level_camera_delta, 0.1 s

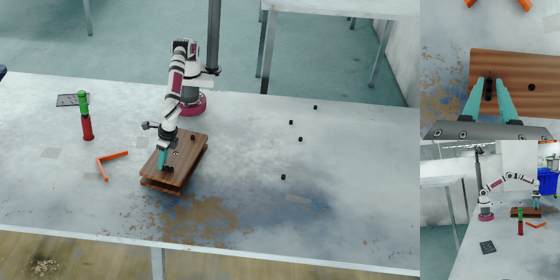R -133 1100 1257, -15 99 5, 34 0 94, 26. Camera 1191, 2 62 79, 100 -4 0

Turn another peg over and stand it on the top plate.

R514481507502505501500
